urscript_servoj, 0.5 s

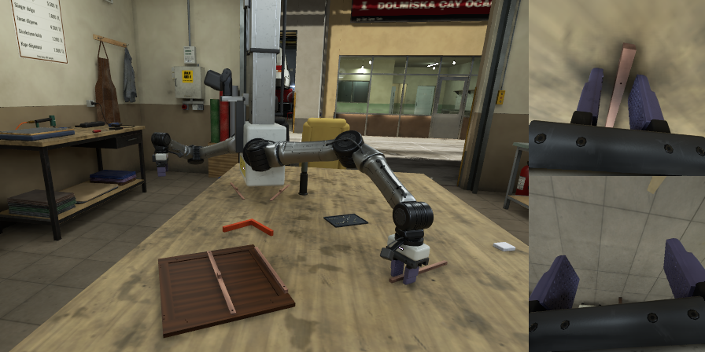R joints 64 38 -53 110 77 -115 62, 491 -197 841, 0 0 -100, 0 100 0, 94. L joints 72 140 -119 60 126 -64 102, -262 793 772, 0 0 -100, 26 -97 0, 31. Torso joints 141. Base. Camera 260 1446 1235, -19 -95 -25, -98 19 2
servoj([1.1197, 0.6663, -0.9191, 1.9254, 1.3398, -2.0155, 1.0898]) # right
rq_move(0) # right
servoj([1.2509, 2.4501, -2.0835, 1.0506, 2.1992, -1.1202, 1.7878]) # left
rq_move(172) # left
set_torso([0.141])
set_base([0.000, 0.000, 0.0000])

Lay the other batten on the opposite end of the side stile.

servoj([1.2529, 2.4495, -2.0843, 1.0498, 2.1979, -1.1180, 1.7879]) # left
rq_move(189) # left
